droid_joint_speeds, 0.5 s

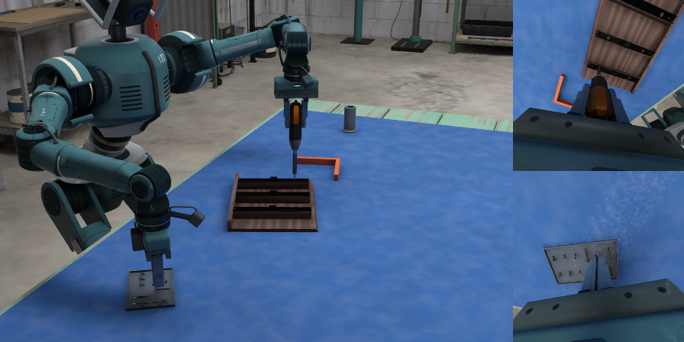R joints 82 48 -85 59 -94 87 -42, 569 -410 43, 0 1 -100, 79 -61 -1, 2. L joints 110 43 -98 97 -75 95 4, 469 199 195, -2 1 -100, -76 -65 1, 32. Torso joints 284. Base. Camera 1478 -1224 747, -58 73 -37, 78 62 -1

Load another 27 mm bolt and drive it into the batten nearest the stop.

[0.01, 0.00, 0.00, -0.01, 0.00, 0.01, -0.01, 1.00, 0.00, 0.00, 0.00, 0.00, 0.00, 0.00, 0.00, 1.00, 0.000, 0.000, 0.000, 0.000]
